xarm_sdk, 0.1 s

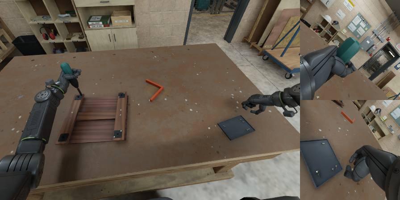R 458 -532 68, 0 0 -100, 76 64 0, 4, tips 15 28 90, 15 51 92, 5 37 62, -8 34 55, -17 33 50. L 726 268 187, 50 -87 0, -86 -50 -9, 0, tips 11 -37 96, 18 -23 95, 6 -33 64, -8 -32 64, -19 -31 63. Base. Camera 129 -12 599, 65 -8 -76, -12 -99 0
right.set_servo_cartesian([458.5, -531.9, 68.0, 179.7, 0.0, 130.1])
right.set_gripper_position(40)
right.move_thumb(14.6, 27.6, 90.4)
right.move_index(15.2, 51.3, 91.7)
right.move_middle(5.1, 36.7, 62.2)
right.move_ring(-8.3, 33.7, 55.3)
right.move_little(-17.5, 32.8, 49.6)
left.set_servo_cartesian([725.6, 268.4, 186.8, -89.9, -84.6, -150.1])
left.set_gripper_position(0)
left.move_thumb(10.8, -37.4, 96.4)
left.move_index(17.9, -23.1, 95.2)
left.move_middle(5.7, -33.4, 64.3)
left.move_ring(-8.3, -32.1, 63.7)
left.move_little(-19.0, -31.3, 62.5)
base.move(0.0, 0.0, 0.0)

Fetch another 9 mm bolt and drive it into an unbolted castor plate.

right.set_servo_cartesian([458.8, -531.7, 67.9, 179.8, 0.0, 130.1])
right.set_gripper_position(42)
right.move_thumb(14.6, 27.7, 90.4)
right.move_index(14.5, 51.5, 91.6)
right.move_middle(4.7, 37.0, 61.6)
right.move_ring(-8.3, 33.7, 55.4)
right.move_little(-17.8, 32.9, 49.4)
left.set_servo_cartesian([725.1, 269.0, 182.7, -88.6, -85.1, -151.4])
left.move_thumb(16.6, -55.2, 88.7)
left.move_index(22.9, -4.1, 76.2)
left.move_middle(5.8, -34.2, 59.0)
left.move_ring(-8.7, -33.9, 55.0)
left.move_little(-18.0, -33.2, 50.2)
base.move(-0.1, -0.1, 0.0)
